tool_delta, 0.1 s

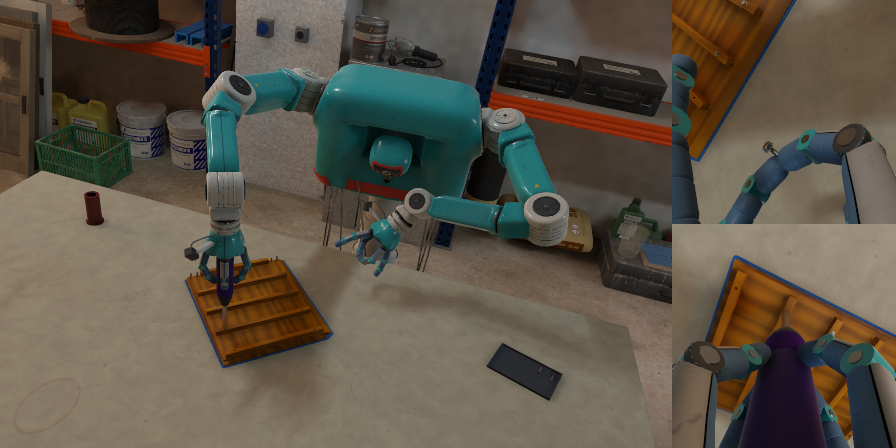R -148 748 932, 1 100 -1, -14 1 99, 29, tips 0 -21 122, 21 0 122, 0 22 122, -21 0 122. L 153 825 1158, -63 76 -13, -21 0 98, 0, tips 0 5 110, 75 0 122, 0 -6 110, -75 0 122. Base. Camera 915, 6 53 85, 99 -12 0

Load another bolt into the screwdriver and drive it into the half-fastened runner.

R501501505500500500485t501523487i466500477m506468479r530501481 L500504505500501501500t500497498i500500500m500507495r500500500 B500500500
